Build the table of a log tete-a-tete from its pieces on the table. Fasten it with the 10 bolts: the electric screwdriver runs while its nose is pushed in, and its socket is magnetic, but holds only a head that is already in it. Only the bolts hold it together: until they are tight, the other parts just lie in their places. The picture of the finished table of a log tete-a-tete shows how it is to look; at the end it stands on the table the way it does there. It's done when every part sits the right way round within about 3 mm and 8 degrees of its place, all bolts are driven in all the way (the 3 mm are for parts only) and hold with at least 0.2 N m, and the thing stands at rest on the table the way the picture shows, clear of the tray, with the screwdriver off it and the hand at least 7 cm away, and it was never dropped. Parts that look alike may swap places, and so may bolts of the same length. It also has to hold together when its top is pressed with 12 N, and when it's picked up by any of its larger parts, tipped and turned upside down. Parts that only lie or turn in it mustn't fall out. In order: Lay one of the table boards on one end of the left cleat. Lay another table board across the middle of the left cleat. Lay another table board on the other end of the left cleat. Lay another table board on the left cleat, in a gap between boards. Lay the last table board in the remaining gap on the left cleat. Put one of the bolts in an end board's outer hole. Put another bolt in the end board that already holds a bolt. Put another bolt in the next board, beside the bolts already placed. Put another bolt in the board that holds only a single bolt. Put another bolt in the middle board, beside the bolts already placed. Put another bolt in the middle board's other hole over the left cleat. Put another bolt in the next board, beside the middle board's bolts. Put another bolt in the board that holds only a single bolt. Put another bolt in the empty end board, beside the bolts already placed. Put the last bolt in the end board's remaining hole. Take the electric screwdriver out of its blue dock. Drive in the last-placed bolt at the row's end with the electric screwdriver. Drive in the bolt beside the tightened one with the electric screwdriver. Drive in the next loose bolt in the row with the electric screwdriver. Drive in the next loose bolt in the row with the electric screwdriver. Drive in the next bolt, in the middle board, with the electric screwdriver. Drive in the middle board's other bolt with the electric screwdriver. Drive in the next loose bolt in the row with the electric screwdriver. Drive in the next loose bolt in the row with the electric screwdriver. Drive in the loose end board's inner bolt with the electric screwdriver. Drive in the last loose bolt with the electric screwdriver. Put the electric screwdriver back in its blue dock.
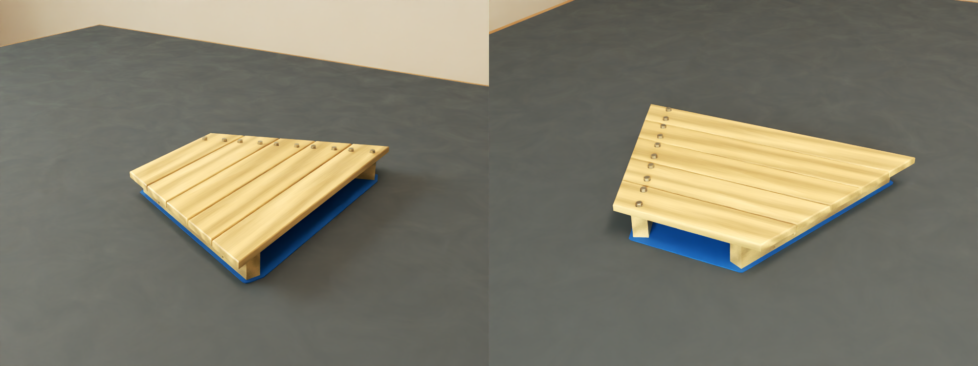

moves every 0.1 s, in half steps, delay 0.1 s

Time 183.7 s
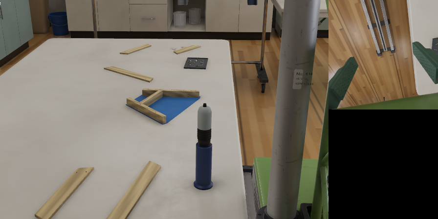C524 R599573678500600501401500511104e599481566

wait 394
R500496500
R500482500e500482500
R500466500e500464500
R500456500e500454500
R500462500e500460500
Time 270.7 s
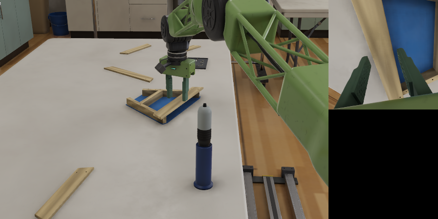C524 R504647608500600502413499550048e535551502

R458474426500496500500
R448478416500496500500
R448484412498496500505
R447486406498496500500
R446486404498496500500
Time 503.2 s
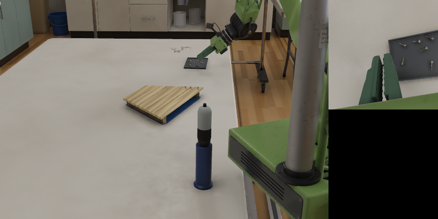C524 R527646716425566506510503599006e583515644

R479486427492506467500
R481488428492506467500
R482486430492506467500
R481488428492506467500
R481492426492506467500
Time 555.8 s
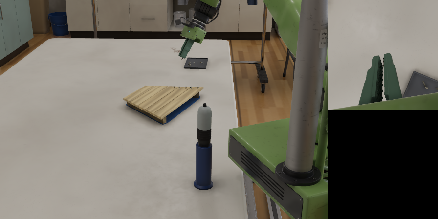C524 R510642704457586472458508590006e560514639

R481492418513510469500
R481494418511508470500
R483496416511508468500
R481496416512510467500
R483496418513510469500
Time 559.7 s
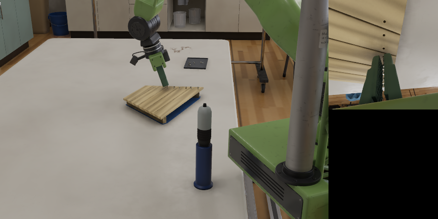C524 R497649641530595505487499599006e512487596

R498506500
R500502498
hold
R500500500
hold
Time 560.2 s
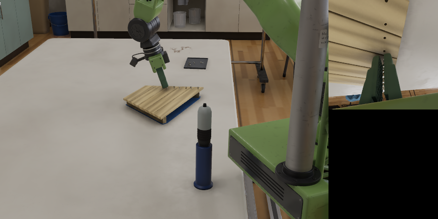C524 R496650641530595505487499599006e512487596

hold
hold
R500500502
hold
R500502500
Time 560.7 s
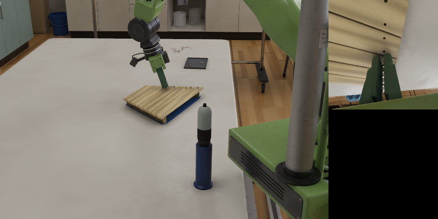C524 R496650641530595504487499599006e512487596

R500502498
hold
hold
hold
hold
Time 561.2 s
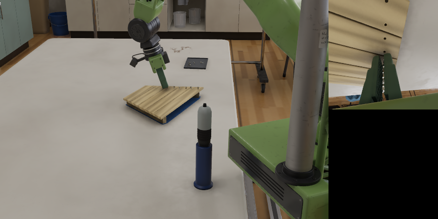C524 R496650641530595505487499599006e512488596

hold
hold
hold
hold
hold
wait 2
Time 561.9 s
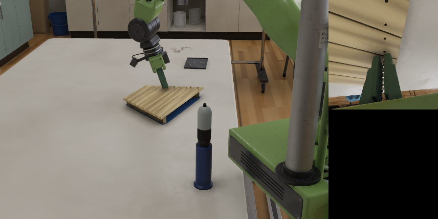C524 R496650641530595505487499599006e512488596

hold
hold
hold
hold
hold
hold
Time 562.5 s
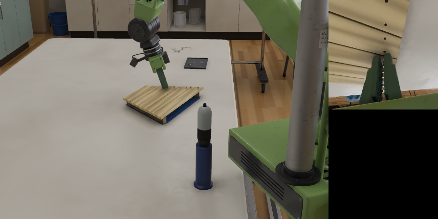C524 R496650641530595505487499599006e512488596

hold
hold
hold
hold
hold
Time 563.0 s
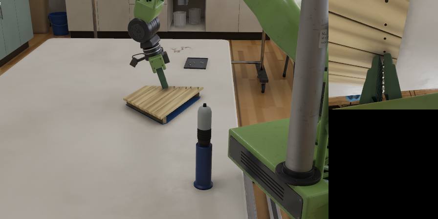C524 R496650641530595505487499599006e512488596

hold
hold
hold
hold
hold
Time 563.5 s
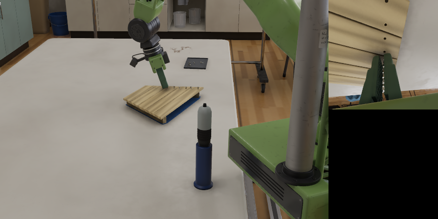C524 R496650641530595505487499599006e512488596

hold
hold
hold
hold
hold
hold
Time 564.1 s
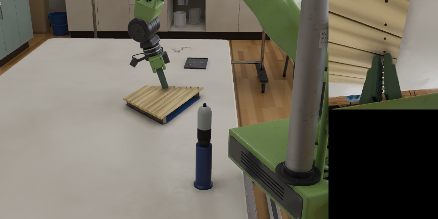C524 R496650641530595505487499599006e512488596

hold
hold
hold
hold
hold
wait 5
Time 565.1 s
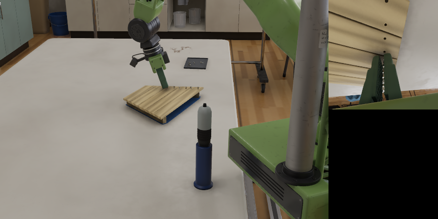C524 R496650641530595505487499599006e512488596

hold
hold
hold
hold
hold
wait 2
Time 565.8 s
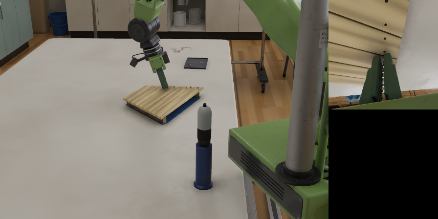C524 R496650641530595505487499599006e512488596

hold
hold
hold
hold
hold
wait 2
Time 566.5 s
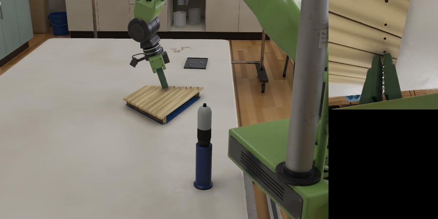C524 R496650641530595505487499599006e512488596

hold
hold
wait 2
R500500500500500500514
R500500500500500500505
hold
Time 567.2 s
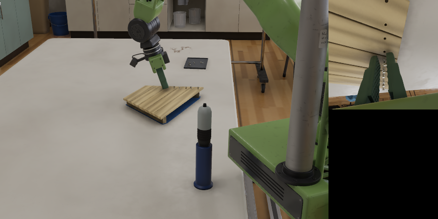C524 R496650641530595505487499599020e512488596

hold
hold
hold
R500496500
R500490502
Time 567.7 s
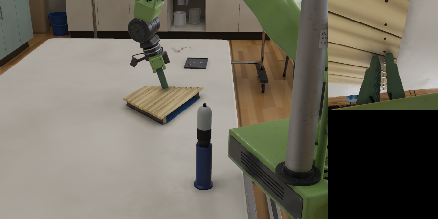C524 R496650641530595505487499599011e512488596

R501480508498498502500
R503472518497496507500
R508468531494496513500
R510472547491494520500
R512480557490492524500
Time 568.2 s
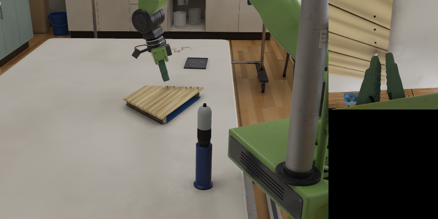C524 R498643647521598502484502599011e520483598

R513486563490490526500
R515490564488490526519
R514494567489490528500
R514496567489490528500
R514498569489490528500
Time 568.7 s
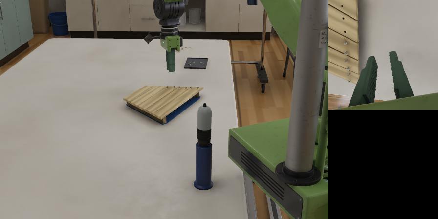C524 R501641662500600493475506597030e532484606

R515500573487490531500
R513498573487490531500
R515496573487488531500
R515498574488488533500
R518500578488490533500
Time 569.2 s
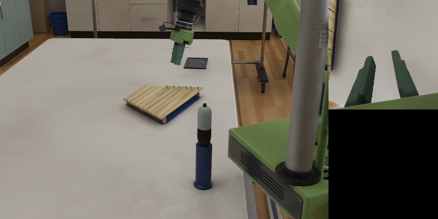C524 R505640681475595480463509592030e546492621

R520502576487490531500
R519504572485488531500
R520504569486488533500
R520506569488490533500
R520506569487490531500
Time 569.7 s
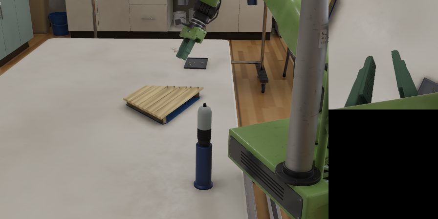C524 R510640701452581466451508587030e560510637

R521510571487490531500
R521516571485490531500
R522520567485490531500
R519524564487490529500
R515528552490492524500
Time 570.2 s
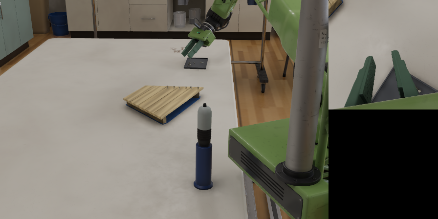C524 R516644722436559451441503580030e572547656

R511536537493494518500
R506536521494496511500
R501528508
R498516500
hold
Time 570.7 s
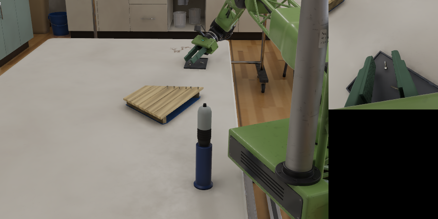C524 R518651727433551446438501578030e574565660

R498502500
hold
R500500500
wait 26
R500500500500500500482
hold
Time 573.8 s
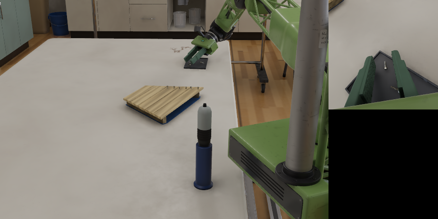C524 R518652727433551446438501578030e574565660

hold
hold
R500502500500502500500
R500510500500504500500
R500514500500504500500
